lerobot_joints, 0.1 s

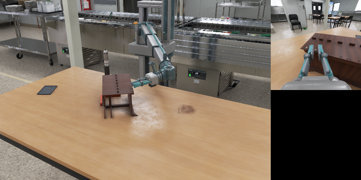R joints -39 85 248 248 -84 -70 -89, 981 485 178, 85 -52 -12, -52 -86 3, 13. Torso joints 555. Base. Camera 2161 1266 763, -76 -50 -40, -54 84 -3
{"j1.pos": -39.3, "j2.pos": 85.2, "j3.pos": 248.3, "j4.pos": 248.3, "j5.pos": -84.3, "j6.pos": -70.4, "j7.pos": -88.9, "grip.pos": 14, "t1.pos": 555.0, "forward.pos": 0.0, "left.pos": 0.0, "turn_left.pos": 0.0}

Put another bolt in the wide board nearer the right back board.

{"j1.pos": -40.2, "j2.pos": 87.1, "j3.pos": 241.2, "j4.pos": 241.2, "j5.pos": -81.7, "j6.pos": -72.8, "j7.pos": -86.3, "grip.pos": 14, "t1.pos": 555.0, "forward.pos": 0.0, "left.pos": 0.0, "turn_left.pos": 0.0}
